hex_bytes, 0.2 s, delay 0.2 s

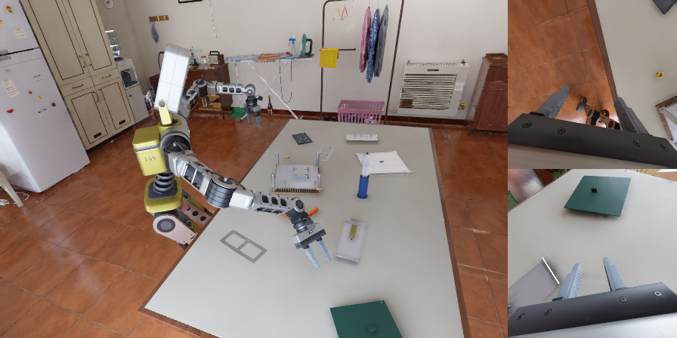R 161 829 710, 38 69 -61, -85 0 -53, 40. L -65 697 1697, 1 100 0, 59 -1 -81, 84. Base. Camera 873, -5 52 85, 100 9 0

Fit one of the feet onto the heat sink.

76D7D678780A5F4806A268008008008008008003BE800800800
